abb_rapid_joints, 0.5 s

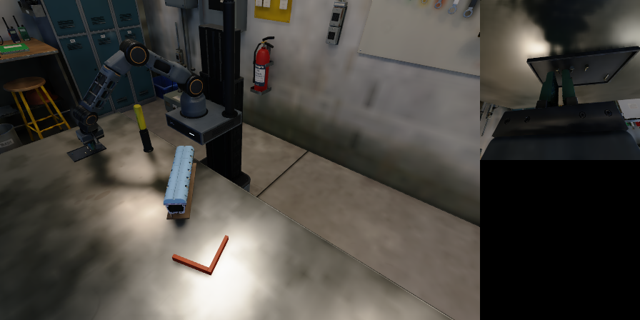R joints 10 46 90 -27 43 96, 566 -150 790, 2 -32 -95, 100 6 0, 11. Torso joints 430. Base. Camera 835 1017 1476, -60 -51 -62, -66 75 2
MoveAbsJ [10.1,46.2,89.8,-27.0,43.1,96.3], vmax, fine, tool0;
g_MoveTo 10.9;
Set_torso [430.0];
Set_base [0.0,0.0,0.0];

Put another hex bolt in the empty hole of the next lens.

MoveAbsJ [9.5,47.4,89.9,-29.6,42.6,100.1], vmax, fine, tool0;
Set_base [-0.1,0.0,0.0];
